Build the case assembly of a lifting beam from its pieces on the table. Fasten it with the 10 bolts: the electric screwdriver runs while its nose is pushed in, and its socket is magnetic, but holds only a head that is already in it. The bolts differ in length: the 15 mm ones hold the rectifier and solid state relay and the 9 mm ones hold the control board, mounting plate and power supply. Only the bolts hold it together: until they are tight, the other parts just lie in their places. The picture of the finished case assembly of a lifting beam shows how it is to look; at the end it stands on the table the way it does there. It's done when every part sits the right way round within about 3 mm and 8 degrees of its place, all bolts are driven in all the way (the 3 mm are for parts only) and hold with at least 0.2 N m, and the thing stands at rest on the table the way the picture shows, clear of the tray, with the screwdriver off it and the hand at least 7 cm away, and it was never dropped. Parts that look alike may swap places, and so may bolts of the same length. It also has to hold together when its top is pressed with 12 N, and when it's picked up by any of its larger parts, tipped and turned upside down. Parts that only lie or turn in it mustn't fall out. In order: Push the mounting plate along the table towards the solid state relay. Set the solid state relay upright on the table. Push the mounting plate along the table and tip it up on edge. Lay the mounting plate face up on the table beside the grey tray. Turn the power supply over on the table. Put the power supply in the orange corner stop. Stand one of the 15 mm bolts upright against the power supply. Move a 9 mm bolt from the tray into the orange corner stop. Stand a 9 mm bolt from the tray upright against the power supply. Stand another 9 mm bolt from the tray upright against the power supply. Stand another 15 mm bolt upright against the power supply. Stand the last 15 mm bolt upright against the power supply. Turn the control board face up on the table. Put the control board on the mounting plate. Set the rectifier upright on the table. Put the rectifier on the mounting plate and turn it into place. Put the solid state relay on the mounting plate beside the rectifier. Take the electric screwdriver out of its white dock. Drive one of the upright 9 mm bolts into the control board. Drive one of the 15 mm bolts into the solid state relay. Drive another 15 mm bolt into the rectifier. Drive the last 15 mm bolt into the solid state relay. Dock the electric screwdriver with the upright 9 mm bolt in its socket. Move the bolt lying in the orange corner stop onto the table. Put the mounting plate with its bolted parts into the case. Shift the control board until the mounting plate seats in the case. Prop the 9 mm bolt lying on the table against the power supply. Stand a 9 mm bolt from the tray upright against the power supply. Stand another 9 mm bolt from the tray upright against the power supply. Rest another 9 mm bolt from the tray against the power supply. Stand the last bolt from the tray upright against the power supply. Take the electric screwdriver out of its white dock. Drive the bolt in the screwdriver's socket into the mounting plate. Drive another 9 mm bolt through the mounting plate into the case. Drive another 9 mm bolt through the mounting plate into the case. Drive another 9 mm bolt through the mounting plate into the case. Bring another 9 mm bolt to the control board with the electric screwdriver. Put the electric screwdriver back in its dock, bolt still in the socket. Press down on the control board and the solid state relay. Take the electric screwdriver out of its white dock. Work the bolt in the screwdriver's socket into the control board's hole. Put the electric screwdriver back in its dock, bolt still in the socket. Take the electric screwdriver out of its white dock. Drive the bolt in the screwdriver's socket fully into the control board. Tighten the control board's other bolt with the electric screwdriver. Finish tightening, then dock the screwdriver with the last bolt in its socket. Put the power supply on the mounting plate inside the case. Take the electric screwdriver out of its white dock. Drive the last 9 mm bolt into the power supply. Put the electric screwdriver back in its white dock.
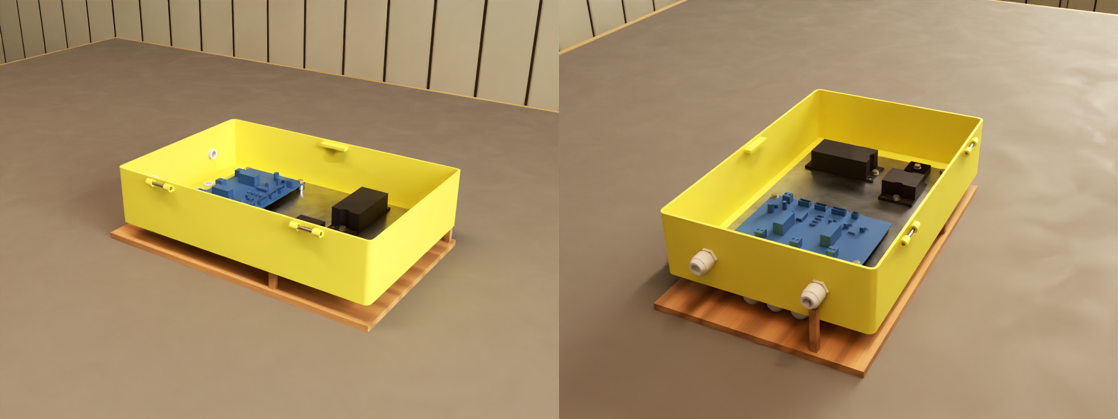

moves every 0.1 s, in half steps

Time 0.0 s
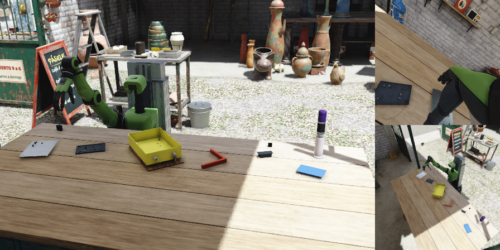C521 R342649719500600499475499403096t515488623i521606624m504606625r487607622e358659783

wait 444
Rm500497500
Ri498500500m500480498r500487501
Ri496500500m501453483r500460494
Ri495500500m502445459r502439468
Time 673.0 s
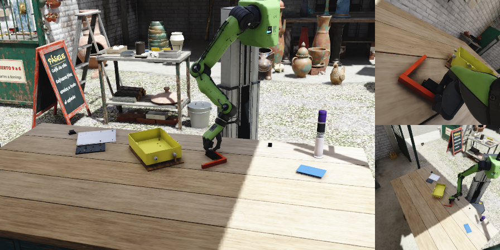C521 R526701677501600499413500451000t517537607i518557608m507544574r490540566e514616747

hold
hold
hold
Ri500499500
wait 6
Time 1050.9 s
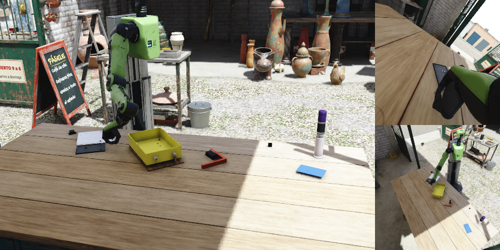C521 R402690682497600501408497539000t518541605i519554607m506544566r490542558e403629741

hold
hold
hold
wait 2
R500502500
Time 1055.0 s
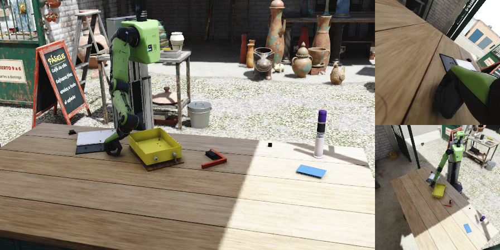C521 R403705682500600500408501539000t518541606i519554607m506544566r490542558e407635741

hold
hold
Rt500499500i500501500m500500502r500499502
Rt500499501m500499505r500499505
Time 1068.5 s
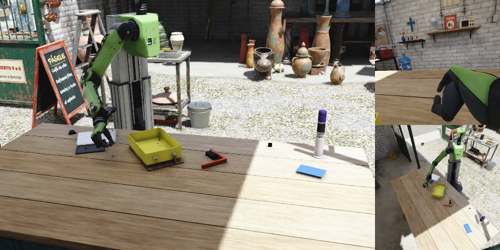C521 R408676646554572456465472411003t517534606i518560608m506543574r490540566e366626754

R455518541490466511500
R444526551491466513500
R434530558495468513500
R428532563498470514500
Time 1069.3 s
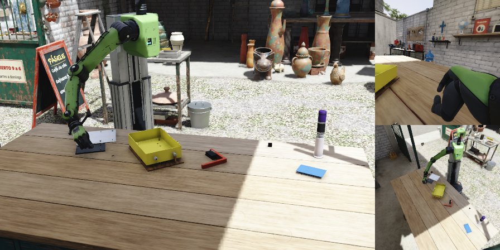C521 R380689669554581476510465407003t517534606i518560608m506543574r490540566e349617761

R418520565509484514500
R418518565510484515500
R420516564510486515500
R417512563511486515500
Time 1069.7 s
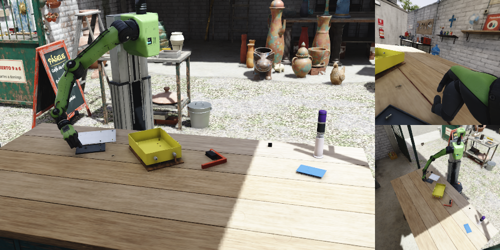C521 R363693683547587486524472407003t517534606i518560608m506543574r490540566e343612764

R416508562511488515500
R417506563513490514500
R417502563514490516500
R416496562514490516500
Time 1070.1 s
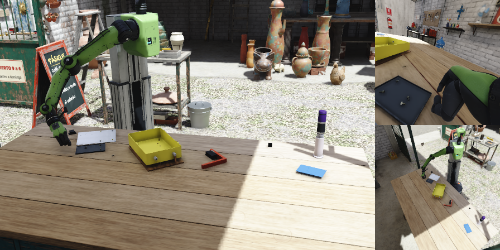C521 R345695696538592497533483407003t517534606i518560608m506543574r490540566e339607767

R415490560514490516500
R417488559514492516500
R424486554513492514500
R434484547510494513500
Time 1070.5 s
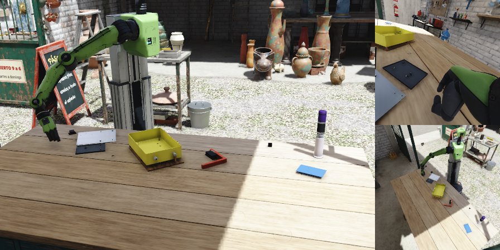C521 R327693708528596508540496408003t517534606i518560608m506543574r490540566e335601768

R445484539510496511500
R457486531509496509500
R471490523507498506500
R487494510504498503500
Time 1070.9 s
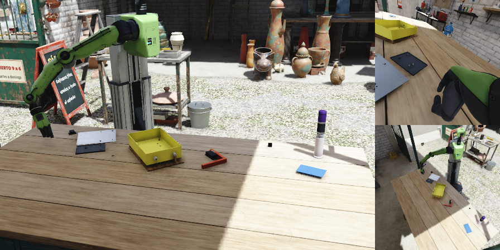C521 R317690715521597514542504410003t517534606i518560608m506543574r490540566e333599769

hold
hold
hold
hold
B500500503
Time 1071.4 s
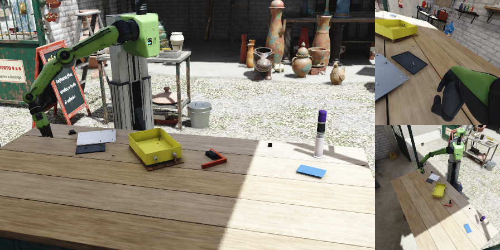C521 R317690715521597515543504410003t517534606i518560608m506543574r490540566e333598769

R508500494 B500500512
R526498481498496501500 B500500527
R550496465498490501500 B500500542
R567496459501488502500 B500500556
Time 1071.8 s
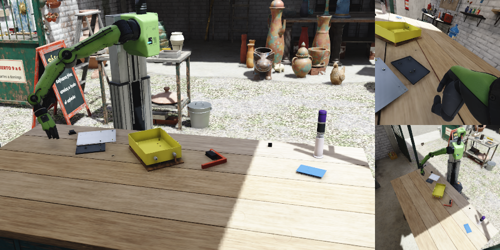C521 R327689708520597515549504413003t517534606i518560608m506543574r490540566e339596761

R569498463501488502500 B500500566
R560496472500488500500 B500500573
R547496482498490501500 B500500576
R533496491 B500500577
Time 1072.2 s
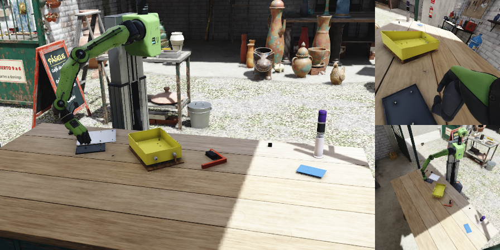C521 R375689686513597520573504432003t517534606i518560608m506543574r490540566e361593742

R517496499 B500500574
R501498502 B500500568
R481500502500502500500 B500500558
R461504503502506499500 B500500546
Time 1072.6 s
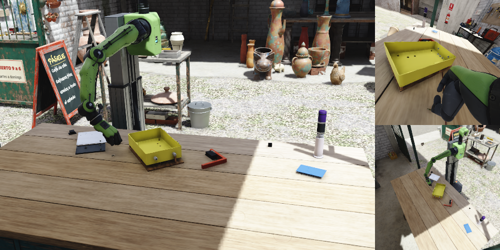C521 R408688680509597522585504448003t517534606i518560608m506543574r490540566e383592732

R444506502502508499500 B500500532
R431504504502510499500 B500500517
R424502503502512499500
R427502506500512500500
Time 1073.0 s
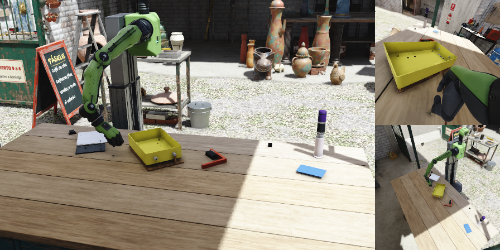C521 R406689680509597523585505447003t517534606i518560608m506543574r490540566e387596733

R447502505500508500500
R471500505500506500500
R488500503
hold
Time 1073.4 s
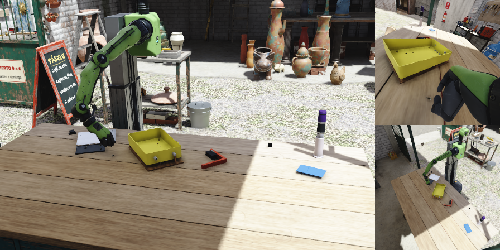C521 R398690680511597523582504443003t517534606i518560608m506543574r490540566e385598735

hold
hold
hold
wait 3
R500506500498502501500
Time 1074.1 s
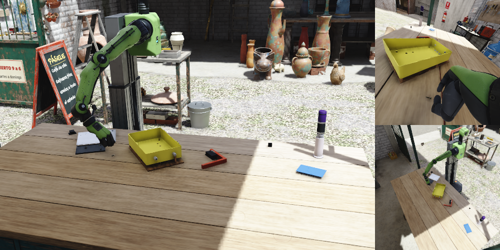C521 R397690680511597523582505443003t517534606i518560608m506543574r490540566e385598735

R502520499493504503500
R504536500489506505500
R504542500487506506500
R501540502488508503500
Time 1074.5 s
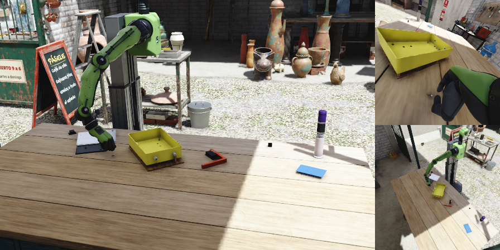C521 R398697680508598516580503440003t517534606i518560608m506543574r490540566e384600736

R500532500490506502500
R500524500492504502500
R500518500492502502500
R500514500
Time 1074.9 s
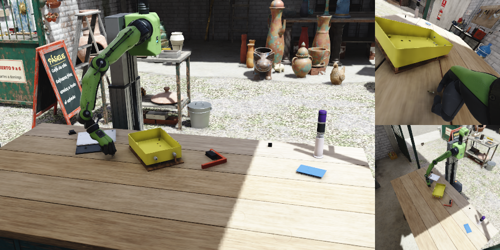C521 R398702680508599510578500437003t517534606i518560608m506543574r490540566e383604739

R498508501498502501500
hold
R500500500
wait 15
R505500502500498500500
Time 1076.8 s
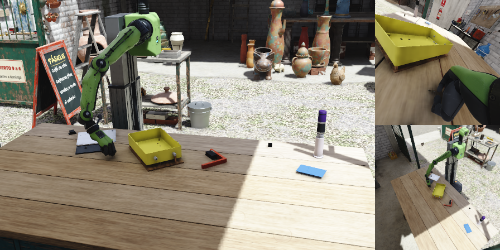C521 R398703680508599509577500437003t517534606i518560608m506543574r490540566e383605739

R508500503500496500500
R511504504
R509510505498500501500
R510512506498500501500
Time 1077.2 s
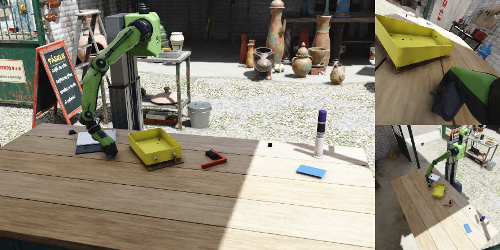C521 R400704681507599509578500438003t517534606i518560608m506543574r490540566e383605739

R512508506
R511506504498498501500
R511506504
R506508504497500499500
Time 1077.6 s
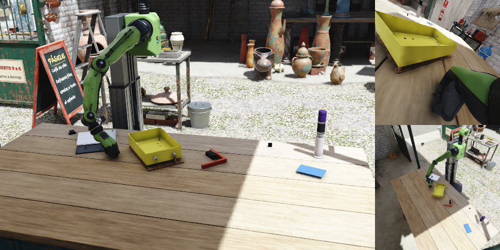C521 R402705681507599508579500439003t517534606i518560608m506543574r490540566e383605740

R504510503497502499500
R501508502497504499500
R499510503
hold
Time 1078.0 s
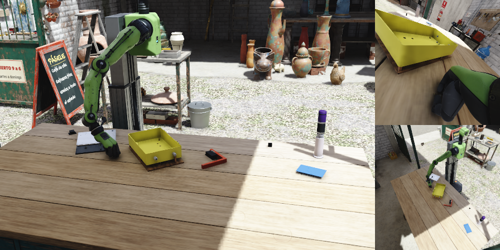C521 R402706681508600506578498437002t517534605i518560607m506543574r490540566e383607740

hold
Rt501499502
hold
Ri499500502
Rt501502502i500498502
Rt501501500i500499500
Rt501504499i501497499m500500497r500500498
Rt501506498i501495498r500500497
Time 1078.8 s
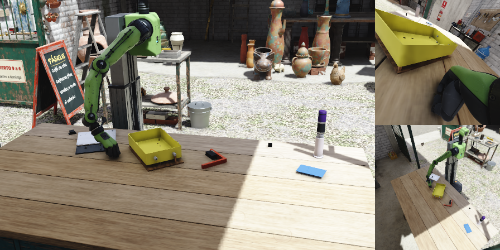C521 R402706681507600506578498437001t518535605i519559606m506543574r490540565e383607740

R499508503m500500497
Rm500500497r500500497
Rt500502500m500500497r500500497
Ri500498500m500500497
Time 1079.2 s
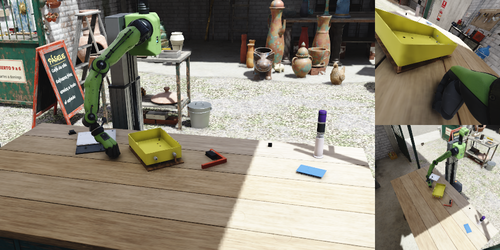C521 R403707681507600506578498437000t518540603i519555605m507543569r490541561e383607740

Rt500502500m500500497r500500497
Rm500500497
Rt500500501i500499501m500500497r500501497
Rm500501498r500501499
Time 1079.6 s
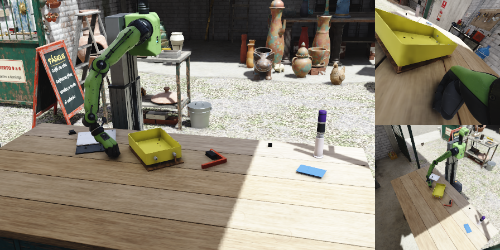C521 R403707681508600506578498437000t518541603i519555605m507544565r490541558e383607740

Rm500501500r500501500
R497506504501502502500m500500501r500501501
Rm500500502r500500501
R496506502r500500501
Rt500501501
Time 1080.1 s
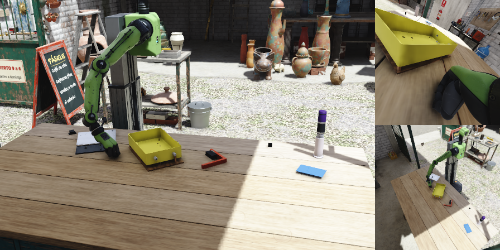C521 R403706681507600506577498437000t518540604i519555605m507544566r490542559e383607740

R496504502500500500500i500499501
Rt500502500i500498500m500500498r500501499
Rt500503500i500497500r500501498
Rt500501500i500499500r500500499
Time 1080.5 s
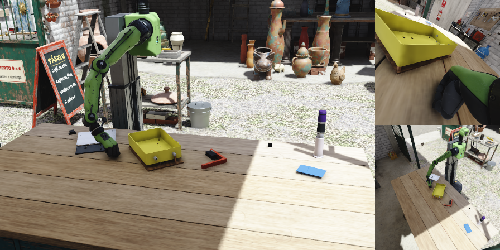C521 R402706681507600506577498437000t518541604i519554605m507544565r490543558e383607740

R498504501i500498500
R498502501t500502499
Rt500503499i500497500r500500499
R496502502500500500500m500501499r500501499
hold
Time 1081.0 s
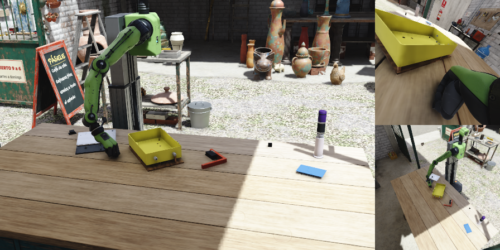C521 R403706681507600506578498437000t518541604i519554606m507544564r490542557e383607740

R497502504t500504498m500501499r500501499
R497502504501500502500m500500499
hold
R498500501502498499500i501496499
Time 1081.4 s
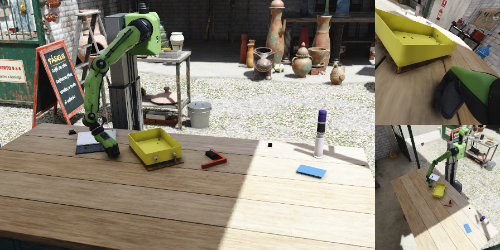C521 R402706681507600506578499437000t518541604i519554606m507545563r490543556e383606740

Rt501504499
hold
hold
hold
